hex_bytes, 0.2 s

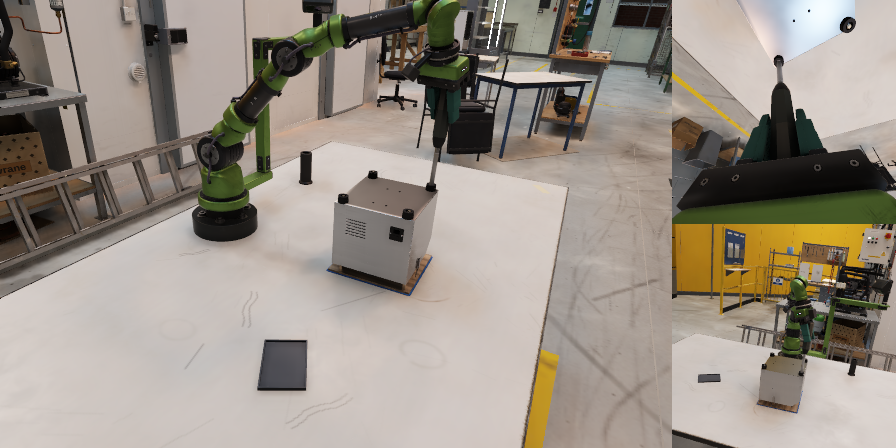R 246 207 977, 24 93 26, -73 0 68, 33. Camera 563, 2 45 90, 100 -5 0

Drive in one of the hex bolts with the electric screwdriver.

800800800800800800FEA
